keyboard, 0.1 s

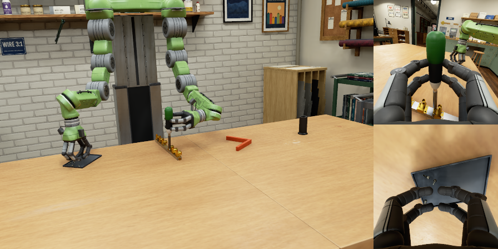R -475 461 1287, 5 100 -3, 47 0 88, 7, tips 18 -12 130, 18 12 130, -18 12 131, -18 -12 131. L -89 340 1363, -79 2 -61, -61 -11 78, 21, tips 19 18 145, 18 -19 145, -18 -19 145, -18 19 145. Base. Camera 1242, -1 25 97, 100 5 0

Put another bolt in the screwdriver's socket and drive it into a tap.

R> x1 L> w2 x15
